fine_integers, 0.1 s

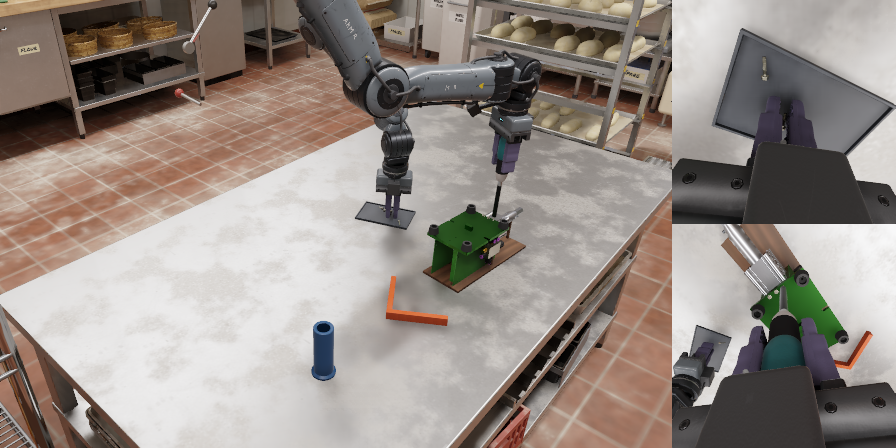R 519 -9 1026, 0 0 -100, 19 -98 0, 34. L 312 203 775, 0 0 -100, -98 18 0, 10. Base. Camera 51 -1183 1616, 6 84 -53, 100 -7 1
51887,-883,102565,31262,3053,-45,3399,31182,20270,77503,20070,-24153,-63,961,0,0,0

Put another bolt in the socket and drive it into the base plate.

51889,-883,102365,31265,3054,-67,2470,31181,20239,77435,20068,-24154,-74,980,-12,-9,-2
